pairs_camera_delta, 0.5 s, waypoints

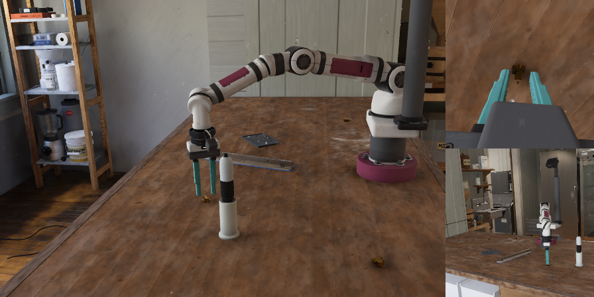R -45 113 1227, 5 95 31, 97 -11 20, 29. Camera 516, -4 -95 -31

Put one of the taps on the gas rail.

position x=-1 y=+9 z=+3 rotation rx=-0.1 ry=-0.6 rz=-0.2 grip=-9
